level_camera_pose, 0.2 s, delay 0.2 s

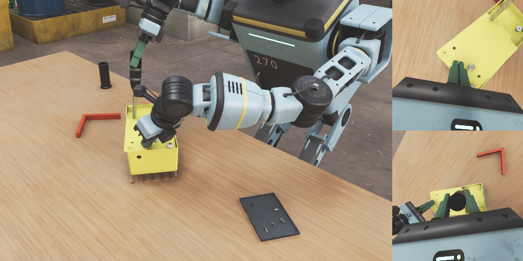R -174 378 1028, -43 87 -24, -18 18 97, 33. L -127 530 842, -41 81 41, 71 1 70, 2. Base. Camera 656, 0 51 86, 100 0 0
R457595507457587476482518597033 L468633461459581541571501570002 B500500500

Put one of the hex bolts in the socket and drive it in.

R456596507460588475482519596023 L469638460461583540571500570006
